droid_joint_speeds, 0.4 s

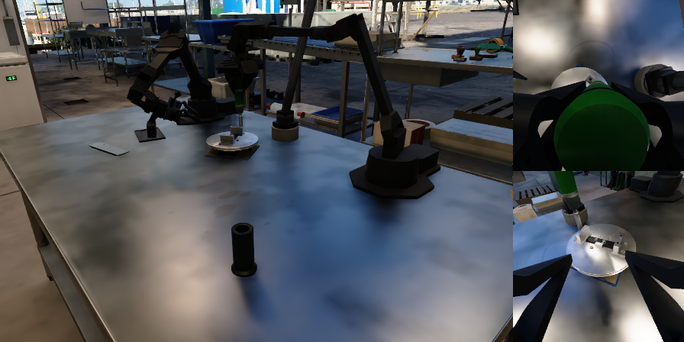R joints 36 40 71 55 100 61, 320 -75 119, -77 44 -46, 50 87 -2, 64. L joints 73 24 65 12 77 -38, 170 -48 192, -13 -30 -94, -94 34 2, 30. Camera 915 945 438, -58 -71 -40, -77 64 -3

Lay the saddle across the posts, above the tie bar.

[-0.05, -0.01, 0.01, -0.15, -0.07, 0.08, 0.04, 0.00, 0.02, -0.08, 0.00, 0.07, 0.01, 0.71]
